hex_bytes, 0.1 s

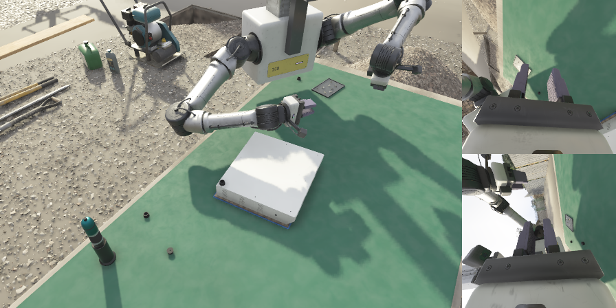R 274 671 914, 90 8 42, -7 100 -3, 18. L 542 627 1006, 35 80 48, -36 59 -72, 36. Base. Camera 878, 0 70 71, 100 1 0

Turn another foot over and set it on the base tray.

7ED7DE85483C8007FEFFD7EF81C7E683587E8C39D4800800800
